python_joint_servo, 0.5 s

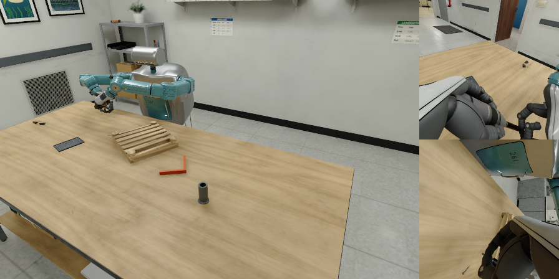R joints 109 72 -76 127 114 -63 -85, 481 -198 113, 56 18 -81, -53 82 -19, 0, tips 18 39 106, 19 51 108, 7 45 63. L joints 119 8 -82 75 113 -58 46, 536 -146 198, -54 -44 -71, -77 60 22, 25, tips 16 -26 124, 24 -66 124, 6 -66 123. Torso joints 106. Base. Camera 1680 975 761, -82 -31 -49, -34 94 -2
right.servo_j([1.902, 1.261, -1.333, 2.218, 1.996, -1.106, -1.479])
right.gripper.move(0.000)
right.move_thumb(0.018, 0.039, 0.106)
right.move_index(0.019, 0.051, 0.108)
right.move_middle(0.007, 0.045, 0.063)
left.servo_j([2.080, 0.147, -1.440, 1.316, 1.979, -1.012, 0.810])
left.gripper.move(0.025)
left.move_thumb(0.016, -0.026, 0.124)
left.move_index(0.024, -0.066, 0.124)
left.move_middle(0.006, -0.066, 0.123)
torso.move(0.106)
base.move(0.000, 0.000, 0.000)

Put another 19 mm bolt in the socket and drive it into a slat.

right.move_thumb(0.019, 0.043, 0.103)
right.move_index(0.020, 0.048, 0.106)
left.servo_j([1.978, 0.157, -1.343, 1.309, 1.997, -0.983, 0.521])
left.gripper.move(0.010)
left.move_thumb(0.019, -0.059, 0.111)
left.move_index(0.022, -0.051, 0.119)
left.move_middle(0.006, -0.052, 0.116)
